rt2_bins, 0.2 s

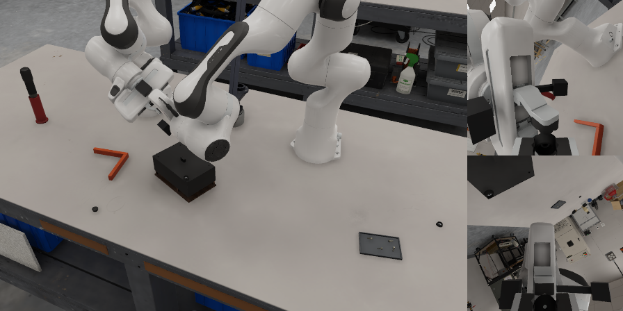R 400 -50 1043, 10 88 -46, -80 34 49, 17. L 411 -29 1045, -52 -85 -9, -39 33 -86, 17. Camera 1274 567 1697, -71 -31 -63, -41 91 1

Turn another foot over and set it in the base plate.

0 128 128 128 128 128 128 161 128 128 128 128 128 128 254
